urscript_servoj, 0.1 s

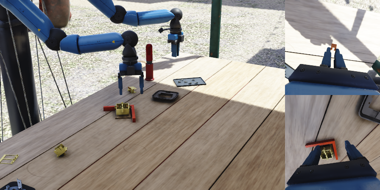R joints -25 36 62 -10 -95 77, 612 -8 79, 11 -14 -98, 80 60 0, 79. L joints 43 38 55 1 -92 -45, 500 608 60, 1 -1 -100, 3 100 0, 15. Torso joints 662. Base. Camera 1517 -1319 740, -50 77 -39, 84 54 -2
servoj([-0.4386, 0.6243, 1.0783, -0.1694, -1.6655, 1.3514]) # right
rq_move(42) # right
servoj([0.7574, 0.6686, 0.9520, 0.0104, -1.6092, -0.7911]) # left
rq_move(215) # left
set_torso([0.662])
set_base([0.000, 0.000, 0.0000])

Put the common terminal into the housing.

servoj([-0.4315, 0.6137, 1.1023, -0.1575, -1.6766, 1.3523]) # right
servoj([0.7574, 0.6542, 0.9772, 0.0146, -1.6189, -0.7953]) # left
rq_move(255) # left
set_base([0.000, 0.000, -0.0001])
